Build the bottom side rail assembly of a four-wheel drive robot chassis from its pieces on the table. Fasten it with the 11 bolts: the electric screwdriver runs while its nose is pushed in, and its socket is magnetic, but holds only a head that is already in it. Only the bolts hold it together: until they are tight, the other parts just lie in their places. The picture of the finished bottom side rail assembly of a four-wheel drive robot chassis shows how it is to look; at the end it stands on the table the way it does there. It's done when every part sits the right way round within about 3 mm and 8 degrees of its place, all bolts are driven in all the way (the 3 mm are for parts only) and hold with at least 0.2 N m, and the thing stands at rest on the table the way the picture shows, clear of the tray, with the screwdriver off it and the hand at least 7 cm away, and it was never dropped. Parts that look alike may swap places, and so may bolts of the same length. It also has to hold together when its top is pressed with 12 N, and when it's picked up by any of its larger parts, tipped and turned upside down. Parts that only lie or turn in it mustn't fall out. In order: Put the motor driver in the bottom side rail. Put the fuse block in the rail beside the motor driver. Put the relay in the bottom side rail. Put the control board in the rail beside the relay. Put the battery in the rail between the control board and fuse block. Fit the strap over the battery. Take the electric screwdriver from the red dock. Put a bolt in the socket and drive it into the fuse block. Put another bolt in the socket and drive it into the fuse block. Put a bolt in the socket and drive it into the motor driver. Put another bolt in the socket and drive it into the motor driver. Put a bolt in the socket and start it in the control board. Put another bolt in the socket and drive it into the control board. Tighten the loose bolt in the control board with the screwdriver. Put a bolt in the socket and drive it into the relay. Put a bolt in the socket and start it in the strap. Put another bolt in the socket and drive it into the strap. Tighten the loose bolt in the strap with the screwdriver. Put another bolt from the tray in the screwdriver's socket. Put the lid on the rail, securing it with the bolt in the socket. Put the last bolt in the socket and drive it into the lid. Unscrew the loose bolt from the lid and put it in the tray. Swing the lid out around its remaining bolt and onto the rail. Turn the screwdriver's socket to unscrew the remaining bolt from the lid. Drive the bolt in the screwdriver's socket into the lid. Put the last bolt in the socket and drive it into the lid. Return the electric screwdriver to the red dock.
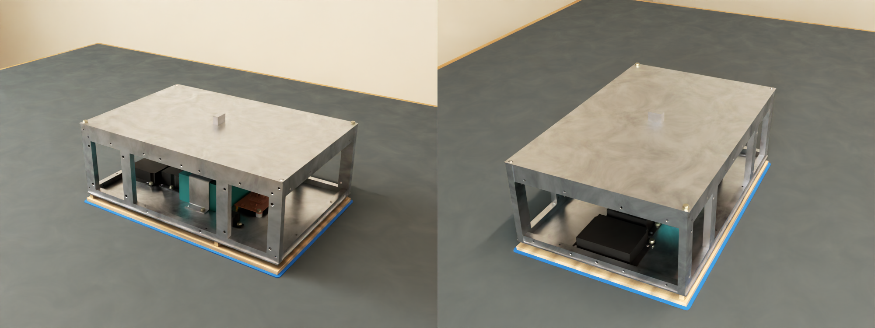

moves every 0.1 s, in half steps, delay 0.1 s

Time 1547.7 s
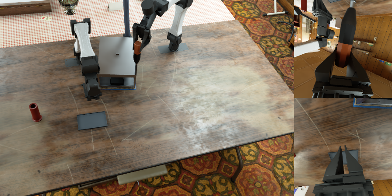C551 R452808498497600499596503528011 L511753528467532411594499465034

hold
hold
hold
hold
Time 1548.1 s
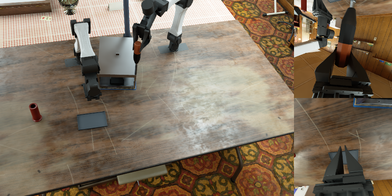C551 R452808498497600499596503528011 L511753528467532411594499465034

hold
hold
hold
hold
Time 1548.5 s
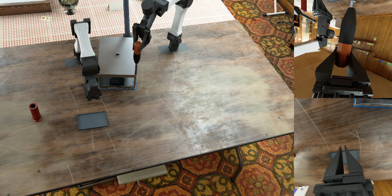C551 R452808498497600499596503528011 L511753528467532411594499465034

hold
hold
hold
hold
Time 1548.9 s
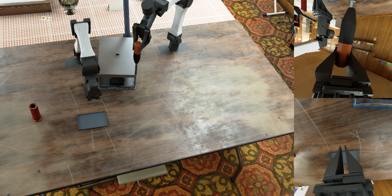C551 R452808498497600499596503528011 L511753528467532411594499465034

hold
hold
hold
hold
